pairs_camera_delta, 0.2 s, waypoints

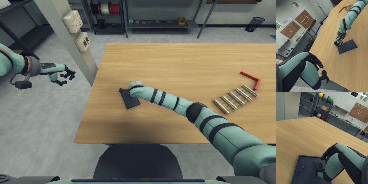R -62 -10 677, -34 49 81, 13 -82 55, 4, tips 14 27 90, 15 51 91, 5 36 62. L -308 -47 427, 0 55 83, -57 68 -45, 3, tips 15 -28 90, 16 -51 91, 5 -37 62. Base. Head 0 48. Camera 580, 0 -55 -83

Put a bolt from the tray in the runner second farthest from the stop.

R: position x=-5 y=+5 z=+9 rotation rx=-0.1 ry=+1.1 rz=+1.6 grip=-1 thumb thumb_x=+0 thumb_y=+0 thumb_z=+0 index index_x=+0 index_y=+0 index_z=+0 middle middle_x=+0 middle_y=+0 middle_z=-1 | L: position x=+0 y=+0 z=+0 grip=-1 thumb thumb_x=+0 thumb_y=+0 thumb_z=+0 index index_x=+0 index_y=+0 index_z=+0 middle middle_x=+0 middle_y=+0 middle_z=-1
